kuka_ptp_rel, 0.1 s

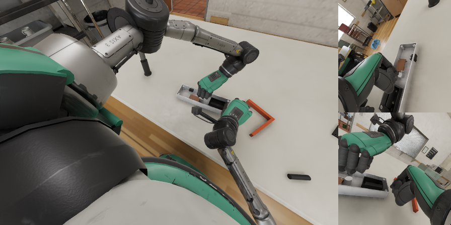R joints 14 15 -56 120 -47 -78 72, 447 2 62, 52 5 -85, 84 -22 50, 0, tips 21 44 80, 18 45 123, 6 43 74, -10 40 66, -22 38 60. L joints 98 16 -114 70 -71 104 11, 468 131 48, -6 -1 -100, 77 -63 -3, 0, tips 21 -44 80, 18 -47 124, 6 -44 74, -10 -40 66, -22 -39 59. Torso joints 222. Base. Head 35 54. Camera 121 42 494, 35 34 -87, 57 -82 -9

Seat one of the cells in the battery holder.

L: PTP_REL {A1 0.20, A2 0.54, A3 -0.01, A4 1.30, A5 -1.00, A6 -0.47, A7 -2.73}
